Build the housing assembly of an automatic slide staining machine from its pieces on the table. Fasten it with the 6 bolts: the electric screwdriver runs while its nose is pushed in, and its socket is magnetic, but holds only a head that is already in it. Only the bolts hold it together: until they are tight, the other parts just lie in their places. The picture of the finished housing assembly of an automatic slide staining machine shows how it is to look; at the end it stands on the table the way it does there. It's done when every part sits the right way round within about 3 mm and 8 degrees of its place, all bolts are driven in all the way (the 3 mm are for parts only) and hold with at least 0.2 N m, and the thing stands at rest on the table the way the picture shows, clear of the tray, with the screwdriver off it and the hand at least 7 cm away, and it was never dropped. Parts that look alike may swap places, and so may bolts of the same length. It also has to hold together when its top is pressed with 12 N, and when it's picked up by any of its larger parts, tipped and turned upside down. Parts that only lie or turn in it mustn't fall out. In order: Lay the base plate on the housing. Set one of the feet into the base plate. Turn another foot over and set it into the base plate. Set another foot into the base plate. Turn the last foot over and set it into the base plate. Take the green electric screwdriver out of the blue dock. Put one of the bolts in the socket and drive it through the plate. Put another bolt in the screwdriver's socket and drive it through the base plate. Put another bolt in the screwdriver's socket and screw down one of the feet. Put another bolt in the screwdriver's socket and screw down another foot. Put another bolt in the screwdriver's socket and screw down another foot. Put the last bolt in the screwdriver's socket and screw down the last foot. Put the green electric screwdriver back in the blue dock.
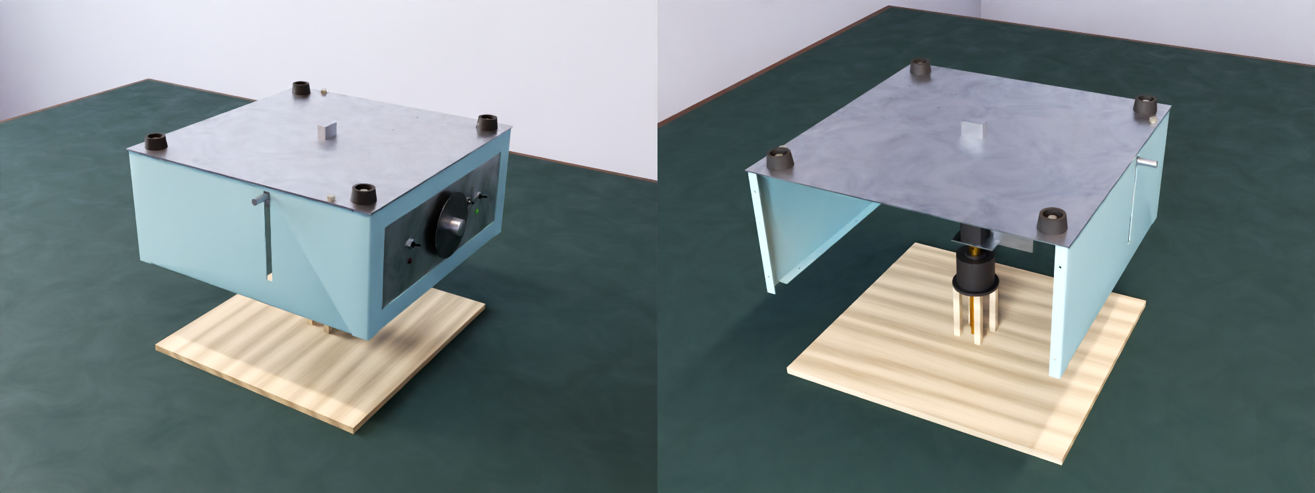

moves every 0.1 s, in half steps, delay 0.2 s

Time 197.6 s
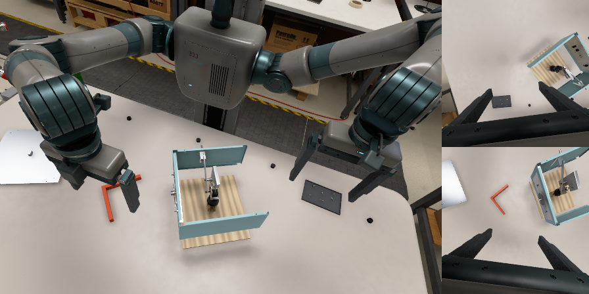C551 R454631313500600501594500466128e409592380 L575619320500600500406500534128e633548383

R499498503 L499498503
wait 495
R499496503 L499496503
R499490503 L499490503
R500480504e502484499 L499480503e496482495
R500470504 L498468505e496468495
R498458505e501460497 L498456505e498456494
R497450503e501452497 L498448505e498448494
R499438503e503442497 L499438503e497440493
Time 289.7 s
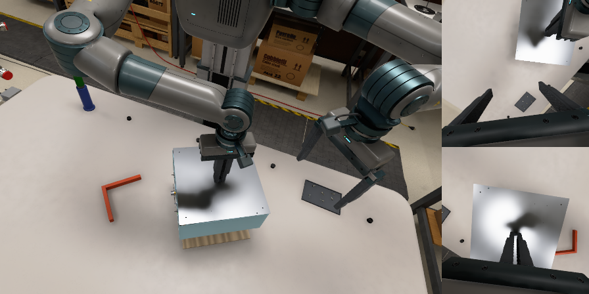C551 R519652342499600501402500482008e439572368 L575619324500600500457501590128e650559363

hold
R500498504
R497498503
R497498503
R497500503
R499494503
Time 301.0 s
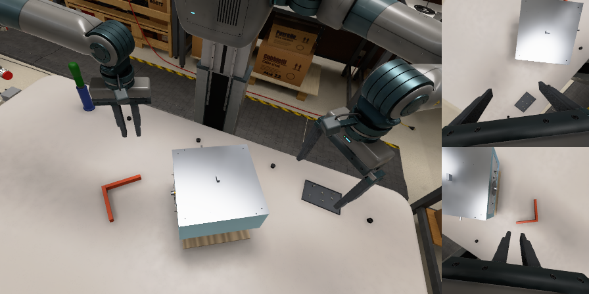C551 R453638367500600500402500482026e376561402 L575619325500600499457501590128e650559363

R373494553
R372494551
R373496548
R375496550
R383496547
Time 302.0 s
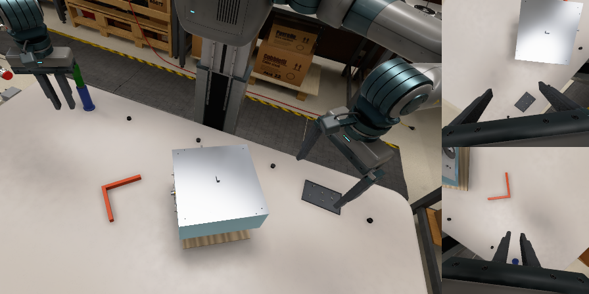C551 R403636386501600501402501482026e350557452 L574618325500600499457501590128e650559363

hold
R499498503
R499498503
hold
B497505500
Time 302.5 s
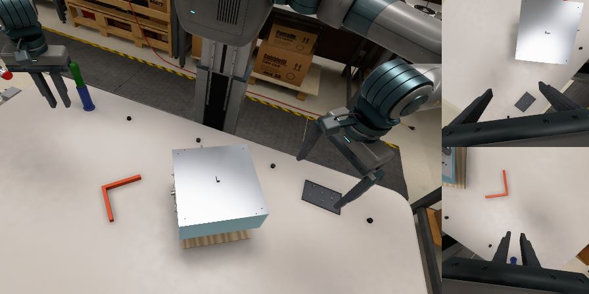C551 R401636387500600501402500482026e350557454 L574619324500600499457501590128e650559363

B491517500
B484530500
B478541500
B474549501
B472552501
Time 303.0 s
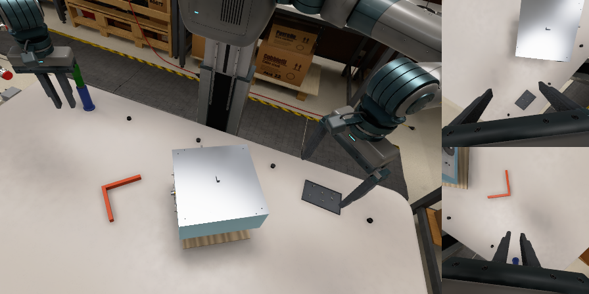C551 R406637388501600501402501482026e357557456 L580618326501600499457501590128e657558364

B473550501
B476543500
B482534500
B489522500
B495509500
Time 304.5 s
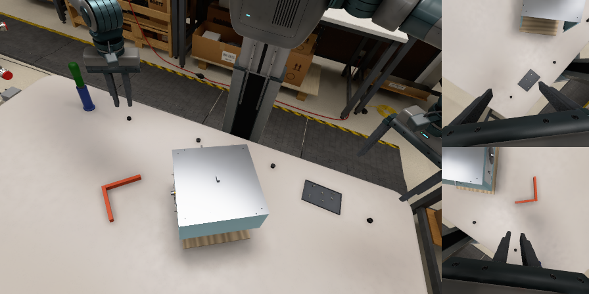C551 R444636394500600501402500481026e393557460 L618619331500600499457501590128e693559370

hold
hold
hold
hold
hold
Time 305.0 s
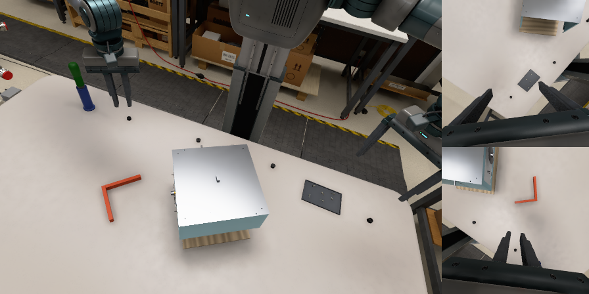C551 R443636394500600501402500481026e393557461 L617619331500600499457501590128e693559370

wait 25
L501498502500500500495
L508508503
L519522505500500500486
L537546506
L554566506500500500479
L568584507
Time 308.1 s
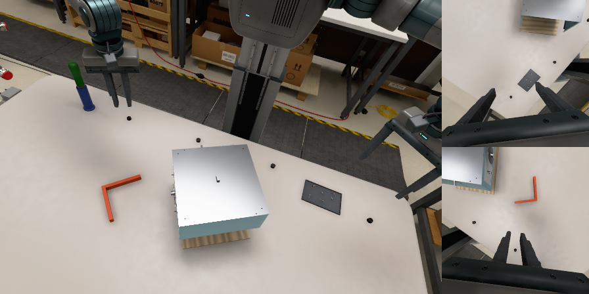C551 R443636394500600501402500481026e393557461 L618620331500600500457500590109e694559371

L577594507498500501476
L580602510
L578604511500500500476
L578606511
L578604511500500500493
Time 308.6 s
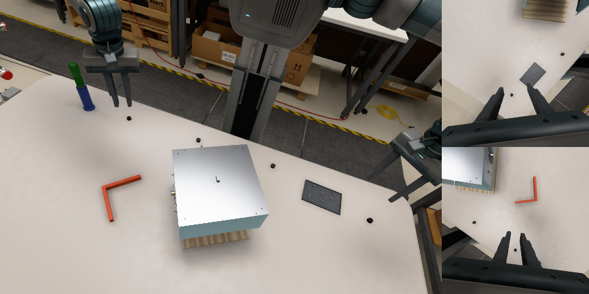C551 R443636394500600501402500481026e393557461 L632638332500600500457500590064e701560381

L581602512
L579600513
L577600514
L577602514
L573604513
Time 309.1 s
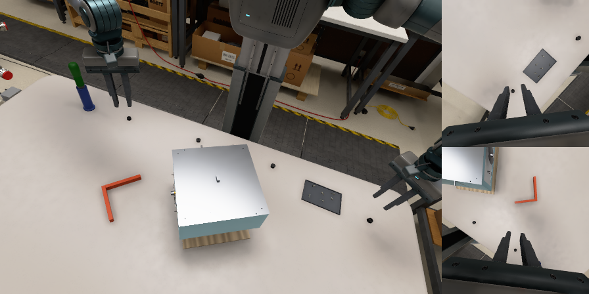C551 R443636394500600501402500481026e393557461 L648660334500600501457499590032e705560389

L567604511
L551596507
L532580504
L517554504
L505526502
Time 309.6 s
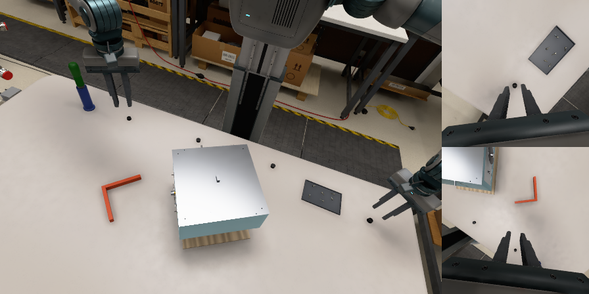C551 R444636394500600501402500481026e393557460 L663683336500600500457499590032e706564390

hold
hold
hold
hold
hold
hold
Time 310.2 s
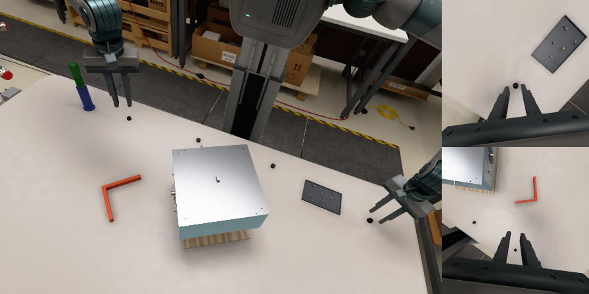C551 R443636394500600501402500481026e393557460 L665690336500600500457500590032e704567389

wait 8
L502508504
L504526505
L508544508e487518484
L508556508
L505554507
L503542503
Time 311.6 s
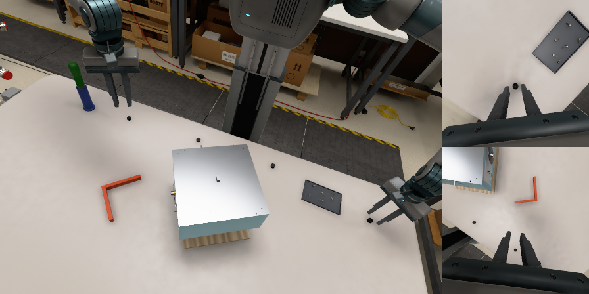C551 R443636394500600501402500481026e393557460 L666695337500600500457500590032e704569388

L502526504
hold
hold
hold
hold
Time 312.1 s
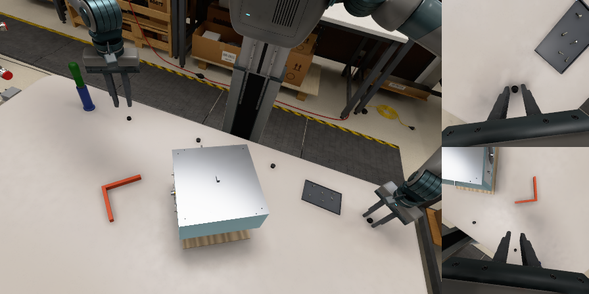C551 R444636394500600501402500481026e393556460 L667702337500600500457500590032e701573385

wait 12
L500498500500500500468
hold
hold
L499498503
hold
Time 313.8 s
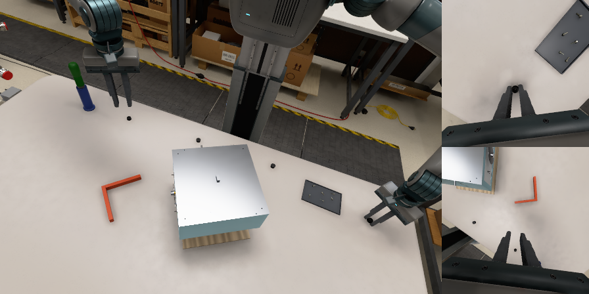C551 R443636394500600501402500481026e393556460 L667702337500600500457500590018e701573385

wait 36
L499490503
L499476503
L497460503
L493448503
L474438500
L443430493
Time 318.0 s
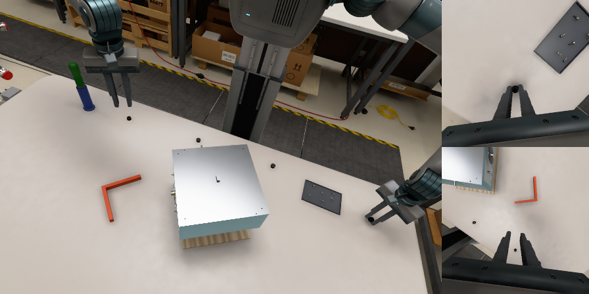C551 R444636394500600501402500481026e393556460 L666699337500600500457500590018e702571386

L414426486
L392430486
L380434482
L377438484
L375440480e458522441
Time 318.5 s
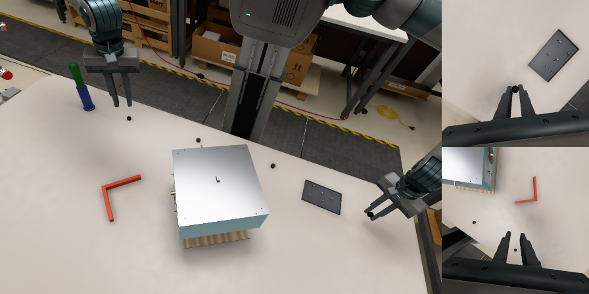C551 R444636394500600501402500481026e393556460 L654685335500600500457500590018e702568386

L377444480
L379446481
L378444483
L379444485
L378442488
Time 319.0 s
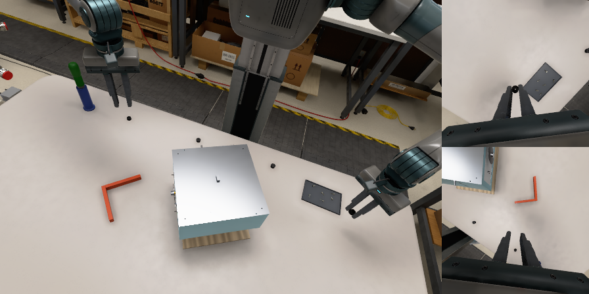C551 R443636394500600501402500481026e393557461 L628673331500600500457500590018e694573374

L377442486
L377442484
L377444484e407508428
L375442485
L374440487498500501500
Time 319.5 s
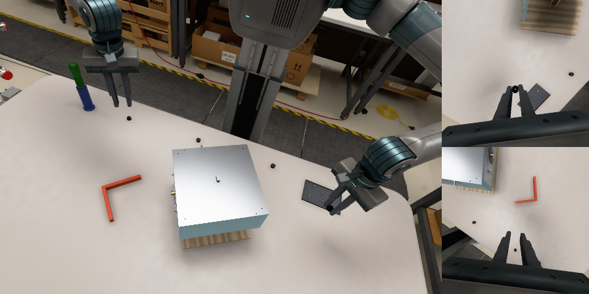C551 R443636394500600501402500481026e393557461 L602661328500600500457500590018e679577360

L374442489
L374442489
L374444489
L378448488
L386456486e389486457
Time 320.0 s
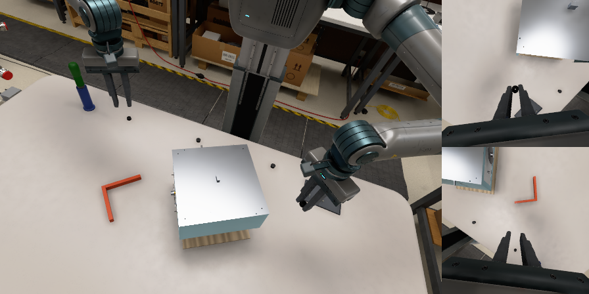C551 R443636394500600501402500481026e393557461 L575649324500600500457500590018e658577346

L404470488
L429486490
L455502495
L478512498
L492514501
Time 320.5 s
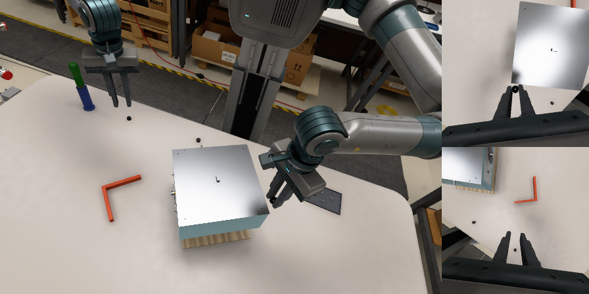C551 R443636394500600501402500481026e393557461 L552641321500600500457500590018e636575338

hold
hold
hold
hold
hold
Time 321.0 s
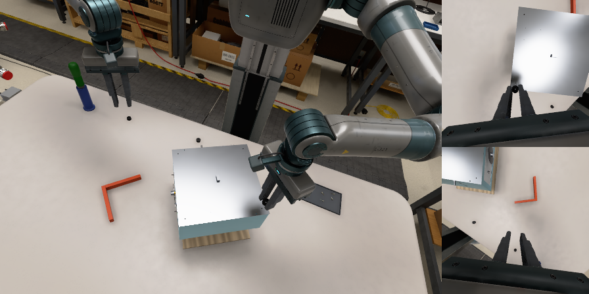C551 R443636394500600501402500481026e393557461 L549643321500600499457500590018e633577337

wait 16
L503506501
L502520504
L502534506
L502540506
L503540503
L503532501
L501522502
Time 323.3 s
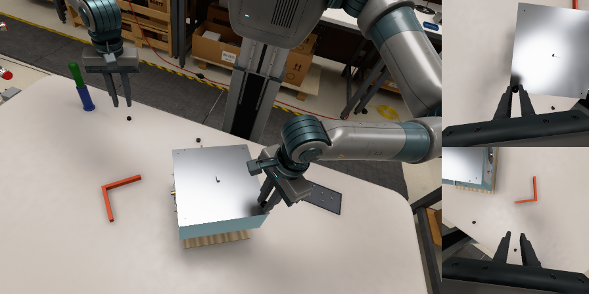C551 R443636394500600501402500481026e393557461 L549648322500600500457500590018e633579338

hold
hold
hold
hold
hold
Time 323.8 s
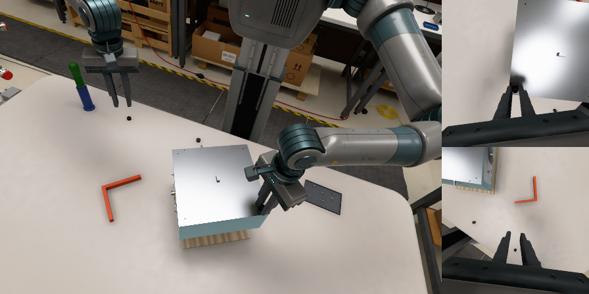C551 R443636394500600501402500481026e393557461 L549653322500600500457500590018e633582339

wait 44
R513506505499496498500 L503498503
R527518513500492494505
R552540522497480488500 L505500502
R574556532494468481500 L505500502500500500514
R591566538491456473500
R597568540489448468500
R599566539485442463500 L501486502
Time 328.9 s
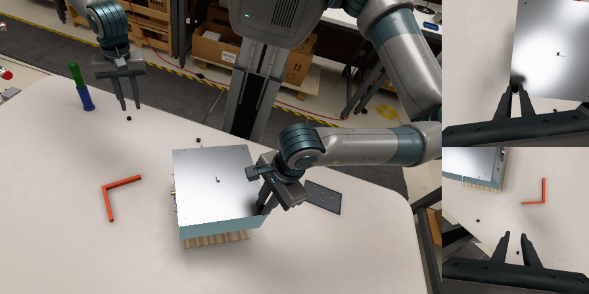C551 R450642396506600500404506472031e393560461 L549653322500600500457500590026e633582339

R596566538479438461500e502536525 L499470503
R595566536475436461500 L503454503
R596566538471438460504 L511446506
R596564538467440462500 L540446514
R596564538463442463497 L573452524
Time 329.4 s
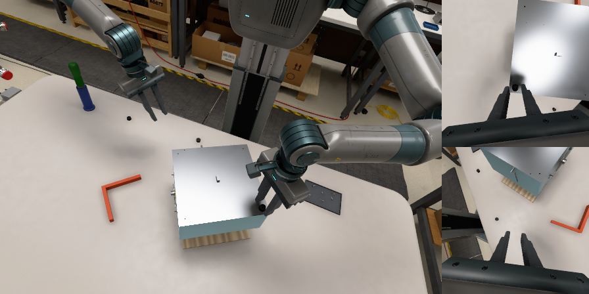C551 R470657404532595497428522434031e393568466 L549649322500600499457500590032e633580338

R595568536461446464500 L606464536e599472524
R597572536459450465500 L624474544
R594578535461456469500 L634478546
R589584532463462474500 L635480544
R568578528473474481500 L636482541
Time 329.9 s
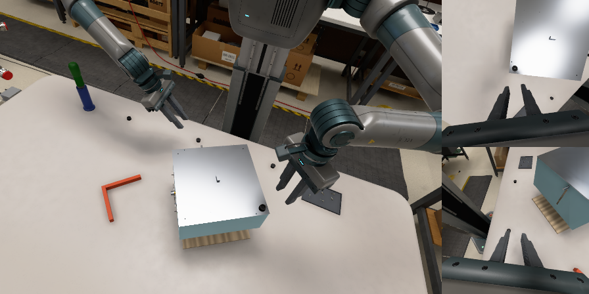C551 R490671412558581494468516406032e395580468 L564640327500600499457501590032e649575341

R545568520485486489500e522552480 L633484538504502498500
R522546511491494495500 L616486534
R509524505 L592486529
L561490522
hold
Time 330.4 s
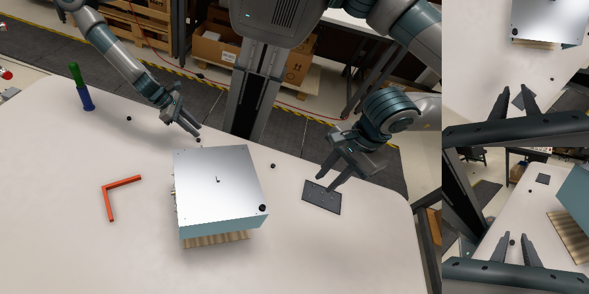C551 R504687417570571492487501401032e400592465 L592637335499600500458500591032e675569355

hold
hold
hold
hold
hold
